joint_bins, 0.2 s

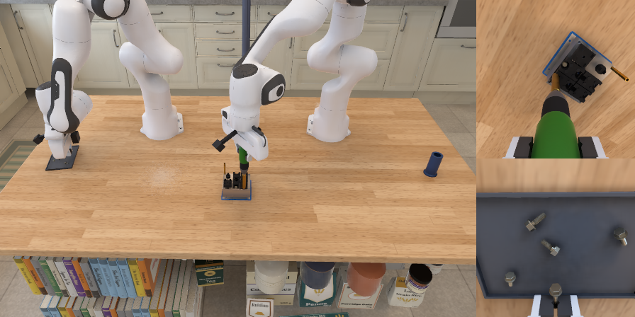R joints -18 21 -29 154 51 13 -195, 261 -683 34, 0 0 -100, -99 -17 0, 3. L joints 18 11 23 128 -7 41 -8, 466 1 188, 0 0 -100, -82 -58 0, 35. Camera 1416 6 894, -79 -2 -61, -2 100 0

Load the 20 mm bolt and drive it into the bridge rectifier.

128 128 128 128 128 128 128 1 128 128 128 128 128 128 128 0
